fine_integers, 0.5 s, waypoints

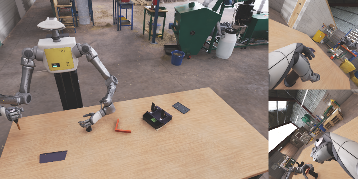R 659 -221 1073, -15 99 -5, 99 15 0, 0, tips 22 61 116, 21 38 77, 6 37 76, -10 33 70. L 635 125 872, -39 -86 -33, -91 42 -1, 63, tips 12 -11 134, 25 -91 136, 6 -91 136, -12 -91 131. Base. Camera 1692 187 1892, -77 26 -58, 30 95 4
65880,-22139,107252,-11362,-13146,-10768,0,2194,6121,11630,2131,3791,7668,632,3666,7616,-963,3307,7038,63531,12473,87243,10646,-16702,7703,6349,1206,-1092,13416,2455,-9067,13551,625,-9055,13563,-1171,-9133,13134,0,0,0

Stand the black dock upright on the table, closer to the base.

65852,-22135,107311,-11417,-13208,-10735,0,2322,6874,11193,2131,4687,6164,632,4666,6316,-1055,4406,5733,63692,12458,92977,10621,-16690,7725,6323,1248,-1162,13418,2450,-8991,13544,619,-9009,13554,-1166,-9068,13135,1,-6,-3
